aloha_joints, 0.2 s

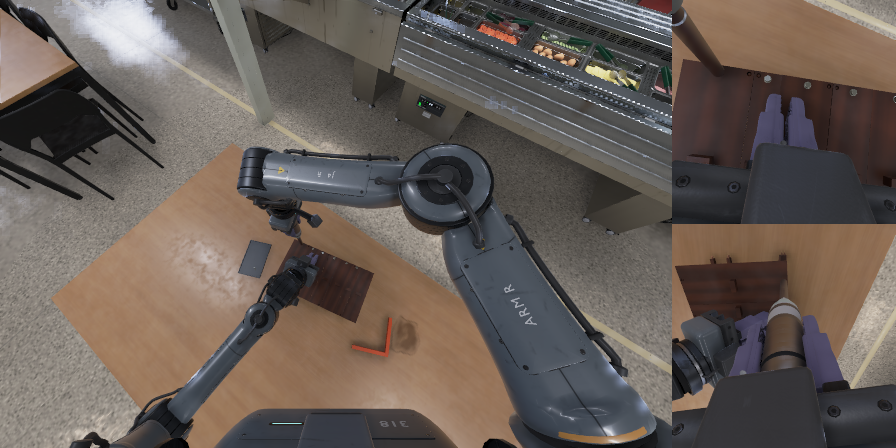R joints 95 -15 -111 67 -71 14 99, 457 127 323, -1 0 -100, 96 -27 -1, 34. L joints -14 22 -34 115 3 -52 15, 398 81 174, 59 -27 -76, -42 -91 0, 8. Torso joints 589. Base. Head 0 68. Camera 217 0 937, 38 0 -93, 0 -100 0
[-0.236, 0.393, -0.599, 2.014, 0.048, -0.916, 0.268, 0.08, 1.663, -0.257, -1.941, 1.176, -1.236, 0.238, 1.731, 0.36, 0.589, 0.000, 0.000, 0.000, 0.001, 1.186]

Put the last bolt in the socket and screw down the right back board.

[-0.236, 0.392, -0.600, 2.008, 0.048, -0.914, 0.268, 0.09, 1.676, -0.253, -1.952, 1.195, -1.217, 0.243, 1.748, 0.00, 0.590, 0.000, 0.000, 0.000, 0.001, 1.186]
